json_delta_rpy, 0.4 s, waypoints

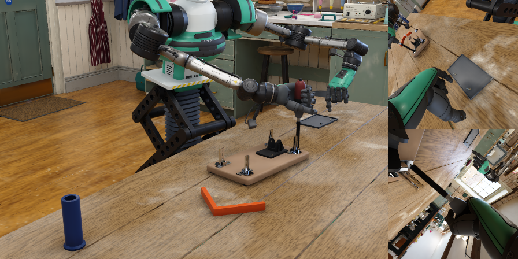R 682 -38 171, 94 32 -9, -33 93 -18, 0, tips 35 63 103, 19 37 70, 5 35 70, -9 31 66, -21 29 65. L 483 342 69, 2 18 -98, 7 98 18, 52, tips 15 -1 124, 15 -93 125, 7 -43 74, -10 -41 66, -22 -39 59. Base. Camera 1612 -1289 594, -73 60 -31, 64 77 -1

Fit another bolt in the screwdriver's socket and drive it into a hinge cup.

{"right": {"position": {"x": -0.4, "y": -0.2, "z": -8.4}, "rotation": {"roll": -0.2, "pitch": 0.2, "yaw": 0.0}, "thumb": {"thumb_x": -0.7, "thumb_y": 1.8, "thumb_z": -1.0}, "index": {"index_x": 1.2, "index_y": 7.0, "index_z": -13.5}, "middle": {"middle_x": -0.3, "middle_y": 7.9, "middle_z": -13.0}, "ring": {"ring_x": 0.1, "ring_y": 10.0, "ring_z": -16.0}, "little": {"little_x": -0.1, "little_y": 10.8, "little_z": -16.9}}, "left": {"position": {"x": -0.4, "y": -0.1, "z": -0.1}, "rotation": {"roll": 0.2, "pitch": -0.1, "yaw": 0.5}, "thumb": {"thumb_x": -0.2, "thumb_y": 0.1, "thumb_z": 0.0}, "index": {"index_x": 0.1, "index_y": 0.1, "index_z": 0.0}, "middle": {"middle_x": 0.0, "middle_y": 0.0, "middle_z": 0.1}, "ring": {"ring_x": 0.0, "ring_y": -0.1, "ring_z": -0.5}, "little": {"little_x": 0.2, "little_y": 0.0, "little_z": -0.4}}, "base": {"forward": 0.0, "left": 0.1, "turn_left": 0.0}}
